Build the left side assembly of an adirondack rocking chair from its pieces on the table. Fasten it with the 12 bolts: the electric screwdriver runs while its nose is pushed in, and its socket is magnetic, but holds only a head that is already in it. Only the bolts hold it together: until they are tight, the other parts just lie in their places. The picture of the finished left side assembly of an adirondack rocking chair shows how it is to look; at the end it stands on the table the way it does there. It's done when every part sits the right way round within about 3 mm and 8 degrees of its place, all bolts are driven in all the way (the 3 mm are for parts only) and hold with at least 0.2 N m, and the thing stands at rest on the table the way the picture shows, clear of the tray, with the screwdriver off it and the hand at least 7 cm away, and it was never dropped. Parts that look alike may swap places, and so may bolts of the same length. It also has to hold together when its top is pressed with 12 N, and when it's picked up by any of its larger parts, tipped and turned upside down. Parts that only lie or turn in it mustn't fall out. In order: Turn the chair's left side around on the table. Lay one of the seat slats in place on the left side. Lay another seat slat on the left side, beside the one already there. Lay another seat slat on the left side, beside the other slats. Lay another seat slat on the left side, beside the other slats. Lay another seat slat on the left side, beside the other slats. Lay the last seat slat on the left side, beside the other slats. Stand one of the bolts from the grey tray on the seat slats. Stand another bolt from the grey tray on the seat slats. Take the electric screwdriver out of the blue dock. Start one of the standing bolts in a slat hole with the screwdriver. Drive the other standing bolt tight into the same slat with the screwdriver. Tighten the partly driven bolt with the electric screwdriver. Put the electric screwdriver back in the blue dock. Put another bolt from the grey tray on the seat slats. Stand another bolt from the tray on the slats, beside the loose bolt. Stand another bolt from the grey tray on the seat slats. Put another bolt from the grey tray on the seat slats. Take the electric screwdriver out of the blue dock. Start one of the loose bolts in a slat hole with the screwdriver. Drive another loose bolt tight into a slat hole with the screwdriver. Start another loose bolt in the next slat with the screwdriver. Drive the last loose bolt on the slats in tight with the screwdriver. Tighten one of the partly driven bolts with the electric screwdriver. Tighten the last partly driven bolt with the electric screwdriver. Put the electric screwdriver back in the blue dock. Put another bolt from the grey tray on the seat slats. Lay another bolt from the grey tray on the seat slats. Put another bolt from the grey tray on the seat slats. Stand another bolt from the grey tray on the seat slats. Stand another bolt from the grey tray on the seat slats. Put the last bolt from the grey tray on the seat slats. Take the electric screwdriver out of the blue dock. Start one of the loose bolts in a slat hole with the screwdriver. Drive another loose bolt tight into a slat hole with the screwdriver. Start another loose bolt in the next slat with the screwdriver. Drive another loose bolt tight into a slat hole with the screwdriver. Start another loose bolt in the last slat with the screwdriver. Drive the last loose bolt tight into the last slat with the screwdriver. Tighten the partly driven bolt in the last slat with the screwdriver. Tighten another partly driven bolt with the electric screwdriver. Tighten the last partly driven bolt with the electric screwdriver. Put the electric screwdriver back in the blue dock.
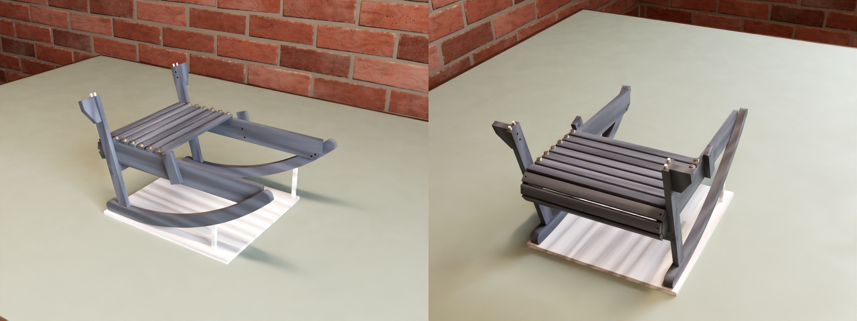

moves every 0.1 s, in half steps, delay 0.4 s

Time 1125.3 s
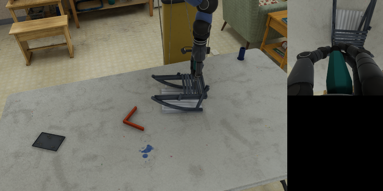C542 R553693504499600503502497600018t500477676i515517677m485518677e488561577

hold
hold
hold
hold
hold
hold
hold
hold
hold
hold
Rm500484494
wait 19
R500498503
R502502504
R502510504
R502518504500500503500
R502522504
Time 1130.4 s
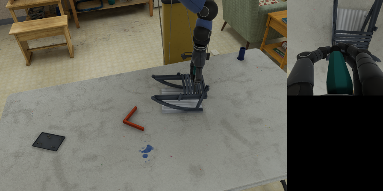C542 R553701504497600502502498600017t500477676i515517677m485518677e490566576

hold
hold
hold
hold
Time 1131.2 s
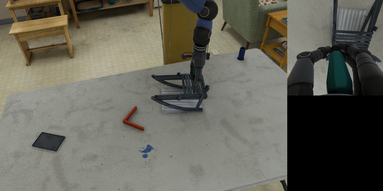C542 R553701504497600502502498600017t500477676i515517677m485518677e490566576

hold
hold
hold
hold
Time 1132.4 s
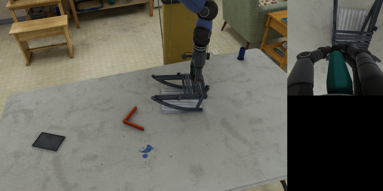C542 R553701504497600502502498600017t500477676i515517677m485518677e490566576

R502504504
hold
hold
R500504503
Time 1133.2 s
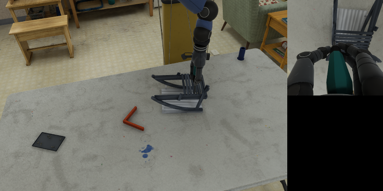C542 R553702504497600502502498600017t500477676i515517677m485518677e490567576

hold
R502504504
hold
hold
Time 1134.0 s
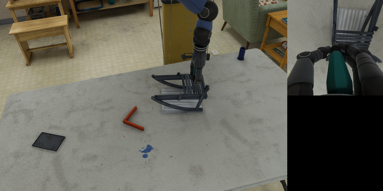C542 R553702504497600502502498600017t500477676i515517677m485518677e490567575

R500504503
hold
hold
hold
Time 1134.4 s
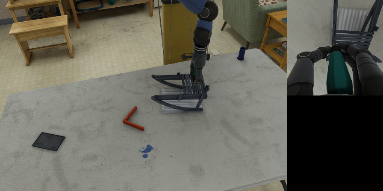C542 R553702504497600502502498600018t500477676i515517677m485518677e490567575

R502506504
hold
hold
hold
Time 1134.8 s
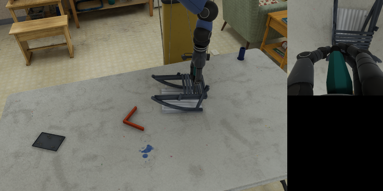C542 R553702504497600502502498600018t500477676i515517677m485518677e490567575

hold
hold
hold
hold
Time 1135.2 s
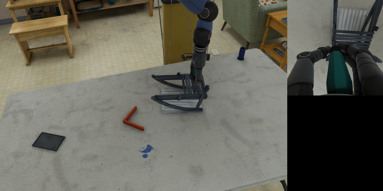C542 R553702504497600502502498600018t500477676i515517677m485518677e491567575

hold
hold
hold
hold
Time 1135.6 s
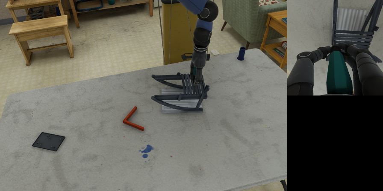C542 R553702504497600502502498600018t500477676i515517677m485518677e491567575

hold
hold
hold
hold
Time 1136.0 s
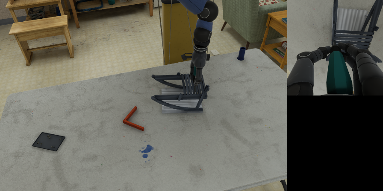C542 R553702504497600502502498600018t500477676i515517677m485518677e491567575

hold
hold
hold
hold
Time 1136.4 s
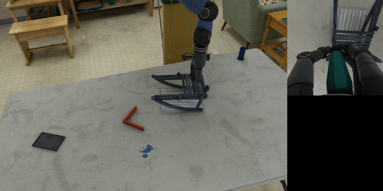C542 R553702504497600502502498600018t500477676i515517677m485518677e491567575

hold
R500502503
R499496504
R499494513492500500500e482494505
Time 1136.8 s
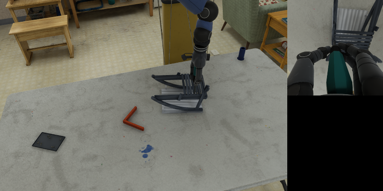C542 R553702504497600502502498600018t500477676i515517677m485518677e491567575

R498498528476500499500
R498502542465500500500
R498504545460500498500e424512516
R503508544459500500500e434530515
R503510541460500501500
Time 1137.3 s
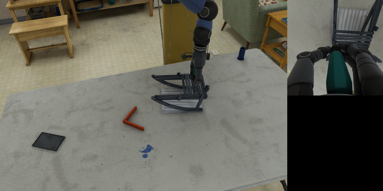C542 R553702505497600500502500600018t500477676i515517677m485518677e489566576

R504506534470500499500
R503498520
R502494507497500500500i500483493
hold
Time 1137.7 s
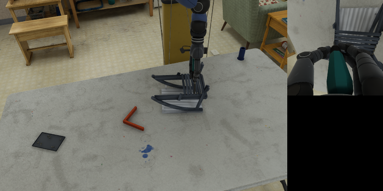C542 R553702512496596472502528596018t500477676i515517677m485518677e473566580

hold
hold
hold
hold
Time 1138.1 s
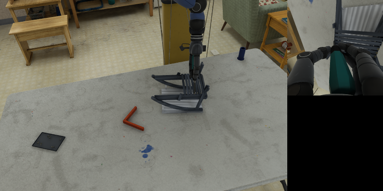C542 R553703516496591459502541591018t500478676i515517678m485518678e469567581

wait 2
R502494504
R502492504
R502490504
R503486500503500500500
R504482498507500498500
R507478493513500501500
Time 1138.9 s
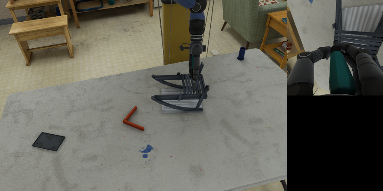C542 R553703516496591459502541591018t500478676i515517678m485518678e469567581

R507476487518500501500
R511474480524500501500
R511474474530500501500
R513474471531500499500
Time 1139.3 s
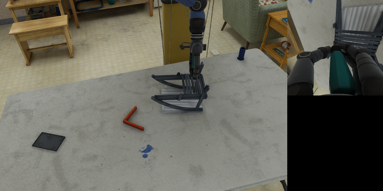C542 R553701516497592461502539592018t500478676i515517678m485518678e469566581

R513476471530500501500
R513478474527500501500
R511482480521500501500
R507486487514500500500
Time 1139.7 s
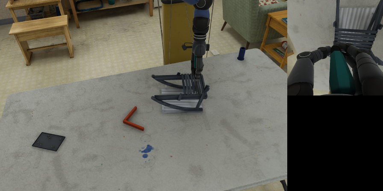C542 R555697511497598478502522598018t500478676i515517678m485518678e475565580

R505488494508500500500t500520492
hold
R501494501
hold
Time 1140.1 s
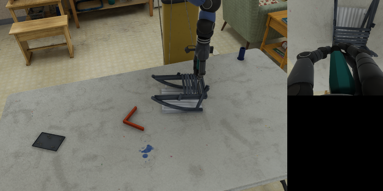C542 R557694505497600498502502600018t500478676i515517678m485518678e487565577

hold
hold
hold
hold
hold
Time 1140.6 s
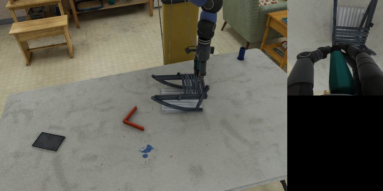C542 R557693504498600502502498600018t500478676i515517678m485518678e490566576

hold
hold
hold
hold
hold
hold
Rm500483493
Ri500482492
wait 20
R500500503501500501500
R500508503
R500516503503500500500
R499520501e515518495
R497518503501500499500
R499514504
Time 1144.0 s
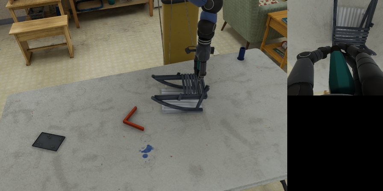C542 R557694504497600503502497600018t500477676i515517678m485518678e490566576

R500510503
R501502501
R500502503
R500504503
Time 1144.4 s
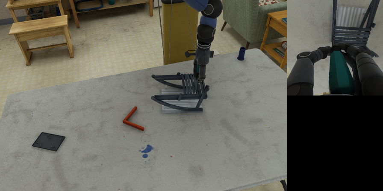C542 R557699504498600505502496600018t500477676i515517678m485518678e492568575

R500506503
R500506503
R501506501
hold
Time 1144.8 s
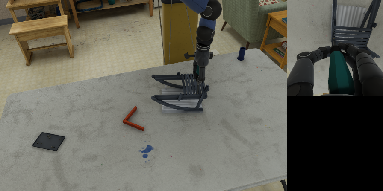C542 R557700504498600504502496600018t500477676i515517677m485518677e492570575

hold
Rm500482493
hold
hold
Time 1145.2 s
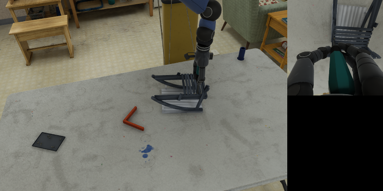C542 R557701504498600504502496600018t500478676i515517677m485518677e492570575

hold
hold
hold
hold
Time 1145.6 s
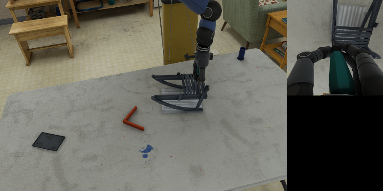C542 R557701504498600505502495600018t500478676i515517677m485518677e492570575

hold
hold
hold
hold
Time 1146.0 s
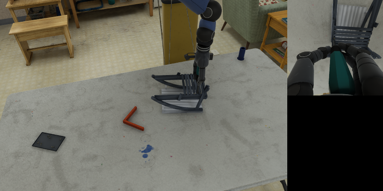C542 R557701504498600505502495600018t500478676i515517677m485518677e492570575

hold
hold
hold
R500502503
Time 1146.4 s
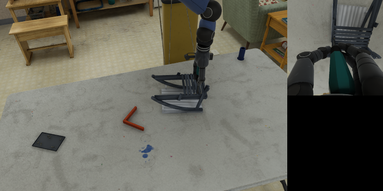C542 R557701504498600505502495600018t500478676i515517677m485518677e492570575

R500504503
hold
hold
hold
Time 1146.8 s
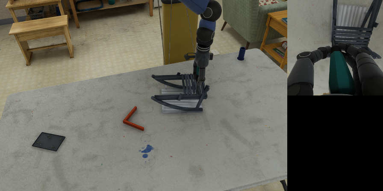C542 R557701504498600505502495600018t500478676i515517677m485518677e492570575

hold
hold
hold
R500502506
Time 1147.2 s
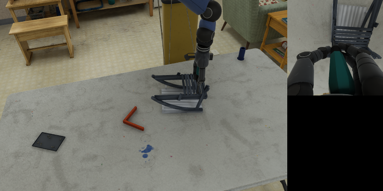C542 R557702504498600505502495600018t500478676i515517677m485518677e492571575

hold
hold
R500502503
R500504503t500519493
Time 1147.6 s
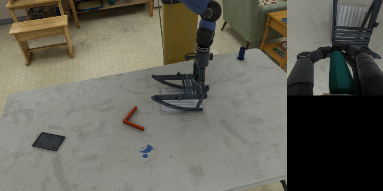C542 R557702504498600505502495600018t500478676i515517677m485518677e492571575

hold
hold
hold
hold
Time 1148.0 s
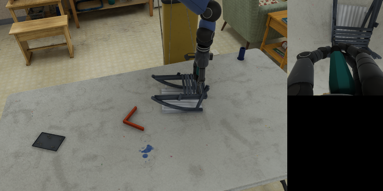C542 R557702504498600504502496600017t500478676i515517677m485518677e492571575

R502502504
hold
R502504504
hold
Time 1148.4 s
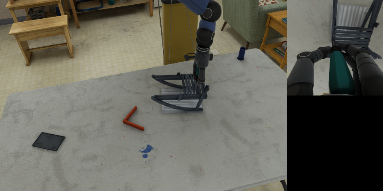C542 R557702504498600505502495600018t500478676i515517677m485518677e492571575

hold
hold
R500504506
hold
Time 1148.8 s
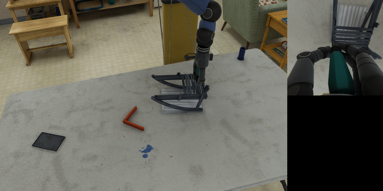C542 R557702504498600505501495600018t500477676i515517677m485518677e492571575

Rt500520492
hold
R500504503
hold
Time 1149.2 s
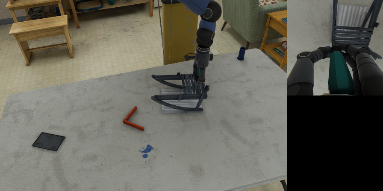C542 R557702504498600504502496600018t500477676i515517677m485518677e492571575

hold
hold
R500504506
hold
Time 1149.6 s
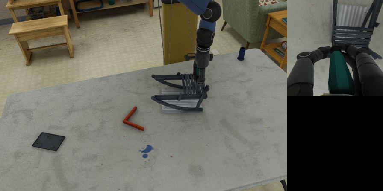C542 R557702504498600504502496600018t500477676i515517677m485518677e492571575

hold
hold
hold
hold
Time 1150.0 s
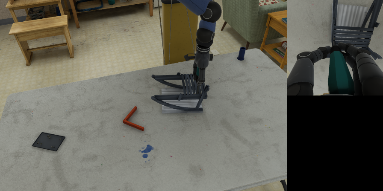C542 R557702504498600505502496600018t500477676i515517677m485518677e492571575

hold
hold
hold
hold
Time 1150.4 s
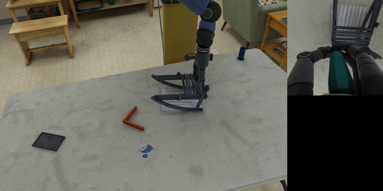C542 R557702504498600504502496600018t500477676i515517677m485518677e492571575

hold
hold
R500500506
R500496506
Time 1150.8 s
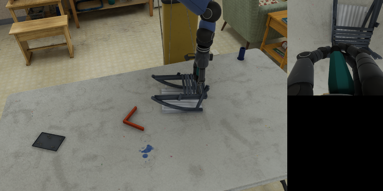C542 R557702504498600504502496600018t500477676i515517677m485518677e492571575

R499496516490500502500
R501500531475500501500
R500502541463500501500
R500504544460500501500
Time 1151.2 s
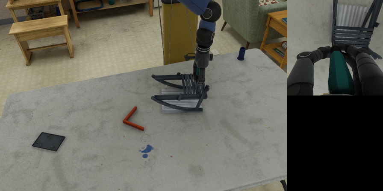C542 R557702504498600504502496600018t500477676i515517677m485518677e492571575

R503508544462500500500
R504510542462500500500
R502506532472500498500
R502498518487500499500e489502503
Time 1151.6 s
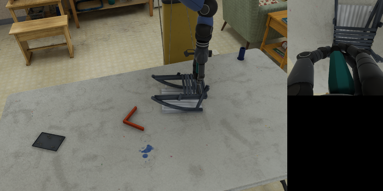C542 R557702508497599488502512599018t500477676i515517677m485518677e481568577

hold
hold
hold
hold
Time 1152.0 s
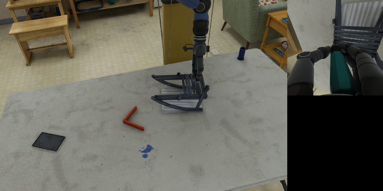C542 R557703515497593462502538593018t500477676i515517677m485518678e472569580

hold
hold
hold
hold
hold
